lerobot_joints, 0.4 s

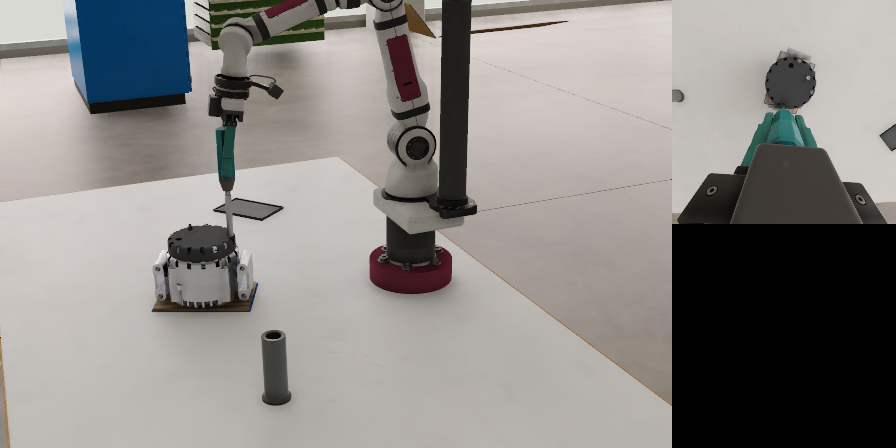R joints 8 5 106 -19 71 -20, 362 -53 1033, 15 -2 -99, -15 -99 -1, 31. Camera 748 1583 1561, -32 -87 -36, -93 36 -2
{"j1.pos": 8.4, "j2.pos": 5.2, "j3.pos": 105.9, "j4.pos": -19.4, "j5.pos": 70.5, "j6.pos": -19.7, "grip.pos": 39}

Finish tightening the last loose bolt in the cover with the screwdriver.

{"j1.pos": 8.4, "j2.pos": 5.5, "j3.pos": 106.9, "j4.pos": -18.8, "j5.pos": 69.0, "j6.pos": -19.0, "grip.pos": 0}
